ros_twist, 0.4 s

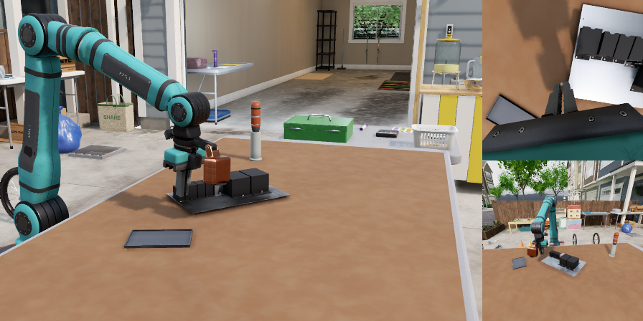R 628 -158 62, -14 6 -99, 40 92 0, 6. Camera 1116 -1372 475, -25 94 -25, 97 26 0

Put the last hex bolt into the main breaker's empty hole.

twist: {linear: {x: -0.008, y: 0.060, z: -0.006}, angular: {x: 0.16, y: 0.27, z: -0.58}}
gripper: {position: 0.000}
